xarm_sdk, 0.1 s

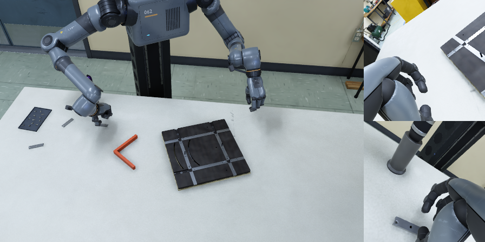R 272 -383 32, 0 0 -100, -71 70 0, 12, tips 17 27 107, 26 67 109, 6 44 75, -13 40 67. L 568 231 141, 1 0 -100, -99 15 0, 10, tips 17 -28 108, 26 -65 109, 6 -44 75, -13 -40 67. Base. Camera 1340 -446 1087, -63 28 -73, 41 91 0
right.set_servo_cartesian([272.1, -383.1, 31.8, 179.8, 0.2, -134.5])
right.set_gripper_position(104)
right.move_thumb(17.4, 26.8, 107.3)
right.move_index(25.7, 66.5, 109.3)
right.move_middle(5.6, 43.7, 74.6)
right.move_ring(-13.1, 40.3, 66.6)
left.set_servo_cartesian([568.4, 230.8, 140.9, -179.7, 0.2, -98.9])
left.set_gripper_position(86)
left.move_thumb(17.4, -28.1, 107.8)
left.move_index(25.6, -64.7, 109.4)
left.move_middle(5.6, -43.9, 74.9)
left.move_ring(-13.1, -40.4, 66.9)
base.move(0.0, 0.0, 0.0)

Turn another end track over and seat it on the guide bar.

right.set_servo_cartesian([271.7, -382.5, 29.2, 179.9, 0.1, -134.6])
right.move_thumb(17.4, 26.8, 108.2)
right.move_index(25.6, 66.6, 109.3)
right.move_middle(5.6, 43.7, 74.7)
right.move_ring(-13.2, 40.3, 66.7)
left.set_servo_cartesian([568.4, 231.0, 140.9, -179.7, 0.2, -98.9])
left.set_gripper_position(87)
left.move_thumb(17.4, -27.4, 107.5)
left.move_index(25.5, -65.1, 108.8)
left.move_middle(5.6, -44.0, 74.6)
left.move_ring(-13.2, -40.4, 66.3)
